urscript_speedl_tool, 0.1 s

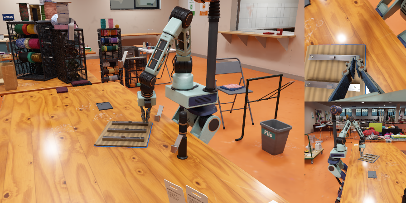R -48 564 1410, -8 92 40, 99 1 17, 5. Base. Camera 620, -1 31 95, 100 2 0

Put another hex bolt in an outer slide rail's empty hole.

speedl(in_tool([-0.008, 0.005, 0.022, 0.00, 0.00, 0.00]), a=5)
rq_move(251)
set_base([0.000, 0.000, 0.00])
